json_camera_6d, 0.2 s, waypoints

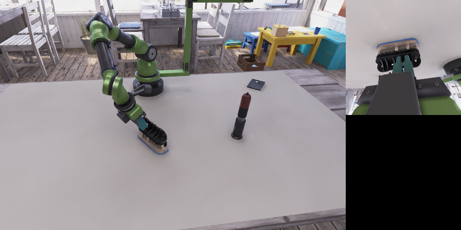R -116 38 808, 29 57 76, -68 -44 59, 9. Camera 604, 1 -80 -60
{"arm": {"position": [-0.116, 0.038, 0.808], "rotation": [-0.678, 0.688, -0.260, -0.675, -0.443, 0.590], "gripper": 0.009}}

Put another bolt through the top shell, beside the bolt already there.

{"arm": {"position": [-0.114, 0.040, 0.812], "rotation": [-0.679, 0.684, -0.267, -0.676, -0.441, 0.591], "gripper": 0.000}}
